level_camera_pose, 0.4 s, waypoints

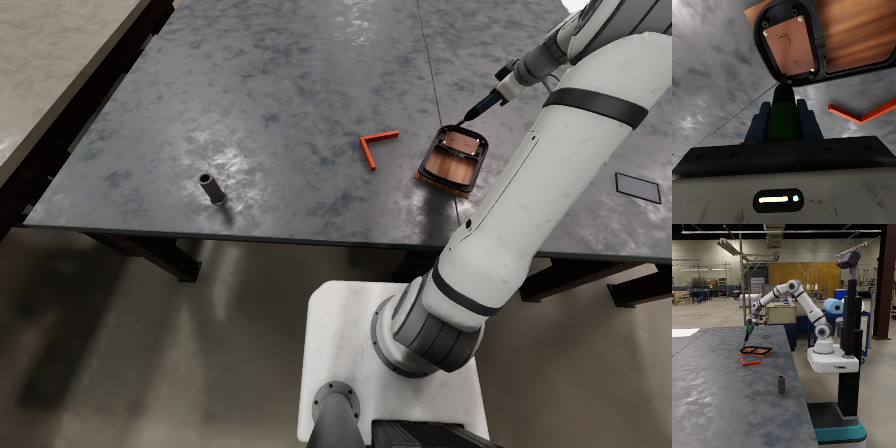R 410 485 636, -18 91 36, -70 14 -70, 31. Base. Camera 658, 0 88 48, 100 0 0
R602621409482591536430514430031 B500500500

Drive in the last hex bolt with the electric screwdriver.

R599614410487596526431510428000
